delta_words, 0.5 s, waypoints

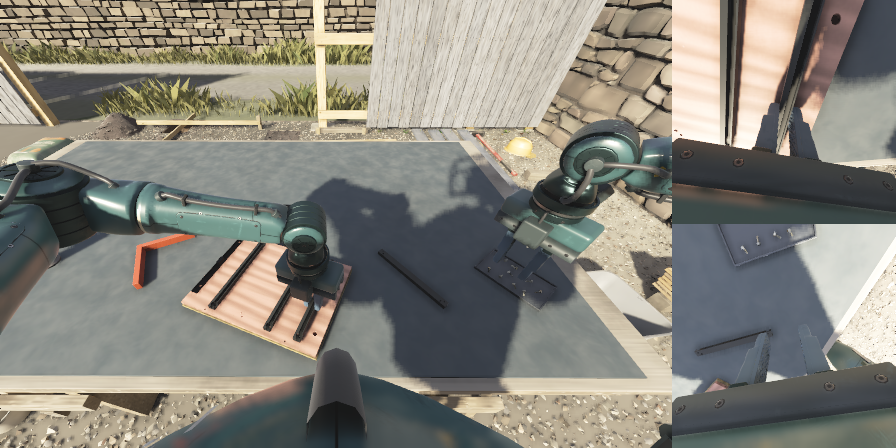R 307 347 272, 0 100 0, 57 0 -82, 34. L -46 461 266, 0 100 1, 94 1 -35, 13. Base. Head 0 43. Camera 499, 0 68 73, 100 0 0

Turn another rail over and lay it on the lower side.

L right 1 down 7 tipaway 0 close 13 B500500500 E499500
